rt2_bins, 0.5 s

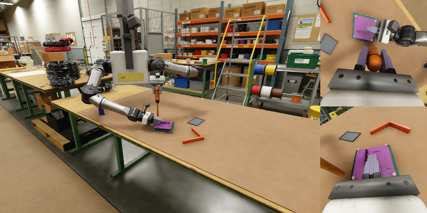R 539 174 50, 32 92 -24, 95 -33 0, 0. L 473 174 233, 31 -10 -95, -30 -95 0, 31. Base. Camera 1561 50 537, -93 12 -35, 14 99 -2

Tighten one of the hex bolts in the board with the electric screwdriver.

0 128 128 128 128 128 128 254 128 128 128 128 128 128 254 128 128 128
